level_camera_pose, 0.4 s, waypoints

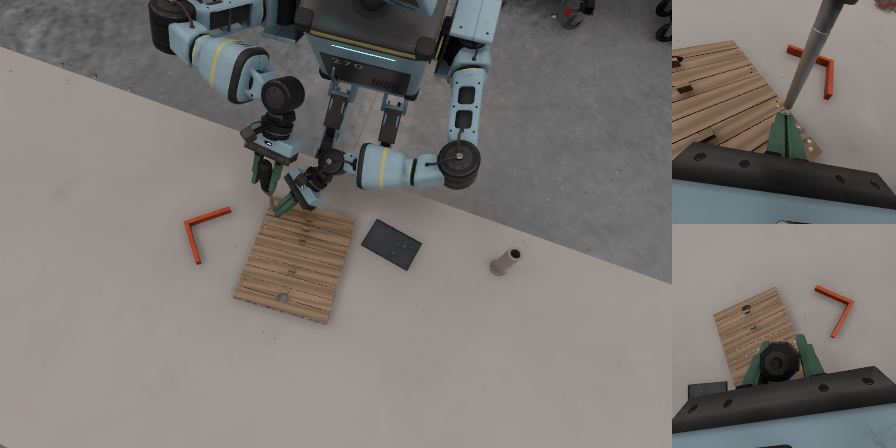R -130 811 492, -25 84 -49, -89 0 45, 35. L -114 994 510, -72 56 -41, -50 -1 86, 2. Base. Camera 1811, 4 90 43, 100 -5 0
R467703373475584451411500545035 L472748377428556459450499586002 B500500500

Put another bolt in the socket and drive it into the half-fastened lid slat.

R468703373475584451411500545000 L472747377428556460451499587000
